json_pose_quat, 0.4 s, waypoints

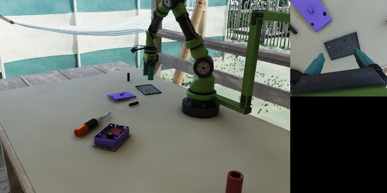R 45 -359 89, 9 1 -100, -35 -94 -4, 94. Camera 923 905 548, -53 -77 -35, -83 56 1
{"arm": {"position": [0.045, -0.359, 0.089], "rotation": [0.012, -0.983, 0.178, -0.042], "gripper": 0.094}}

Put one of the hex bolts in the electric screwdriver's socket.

{"arm": {"position": [0.029, -0.363, 0.084], "rotation": [-0.007, -0.981, 0.190, -0.045]}}
